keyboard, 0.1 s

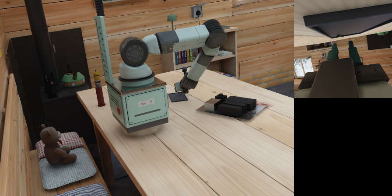R 129 581 1775, -21 46 86, -97 0 -23, 30. Camera 622, -4 33 94, 99 11 0

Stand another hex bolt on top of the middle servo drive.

> f1 w1 x18
